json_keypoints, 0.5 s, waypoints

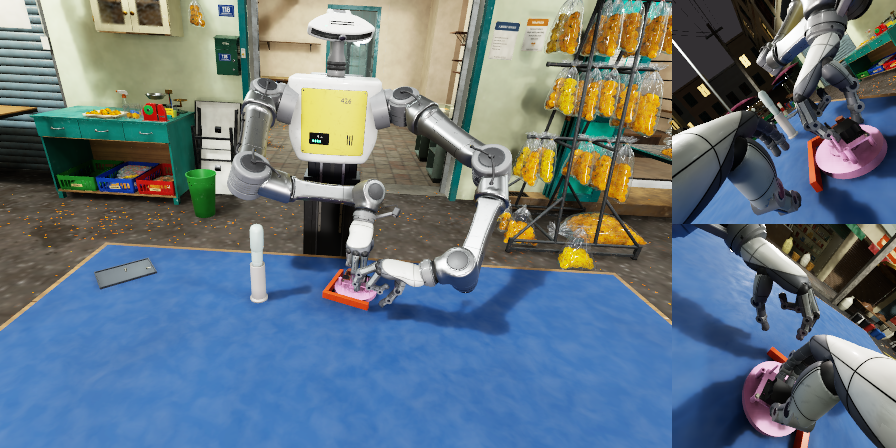R 493 111 50, 0 1 -100, 96 -27 -1, 29, tips 15 27 134, 26 72 135, 7 72 136, -11 46 62. L 610 132 67, -9 -49 -87, 15 85 -50, 60, tips 12 -13 134, 26 -89 136, 7 -88 136, -11 -43 71. Base. Camera 1391 39 628, -90 -1 -43, -3 100 5
{"right": {"points": [493.7, 110.2, 169.8, 469.9, 118.0, 49.9, 517.0, 105.0, 49.7], "thumb": [14.8, 27.2, 133.5], "index": [25.6, 72.3, 135.5], "middle": [6.9, 72.4, 135.5], "ring": [-10.9, 45.7, 61.6]}, "left": {"points": [620.9, 191.4, 171.0, 616.2, 166.1, 47.2, 604.2, 98.3, 87.1], "thumb": [12.4, -12.8, 134.0], "index": [25.6, -88.7, 135.5], "middle": [7.0, -88.5, 135.6], "ring": [-11.1, -43.4, 70.9]}, "base": [0.0, 0.0, 0.000]}

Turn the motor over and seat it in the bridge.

{"right": {"points": [493.7, 110.1, 169.8, 476.9, 116.0, 49.9, 510.0, 106.9, 49.7], "thumb": [17.7, 34.2, 132.0], "index": [25.1, 68.8, 134.5], "middle": [7.0, 67.6, 133.7], "ring": [-10.8, 45.4, 62.0]}, "left": {"points": [621.1, 191.3, 170.9, 616.4, 166.1, 47.1, 604.3, 98.2, 87.1], "thumb": [12.8, -12.6, 134.0], "index": [25.6, -88.8, 135.5], "ring": [-11.1, -43.4, 71.0]}}
